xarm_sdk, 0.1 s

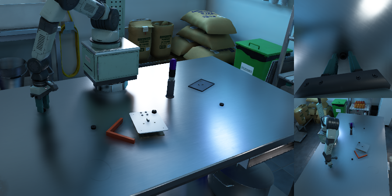R 141 -409 17, 0 0 -100, 65 -76 0, 34. Camera 1450 -645 749, -75 47 -46, 50 86 6
arm.set_servo_cartesian([140.9, -408.8, 16.7, -179.9, 0.3, 40.2])
arm.set_gripper_position(308)

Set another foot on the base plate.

arm.set_servo_cartesian([140.9, -408.7, 14.7, -180.0, 0.3, 40.1])
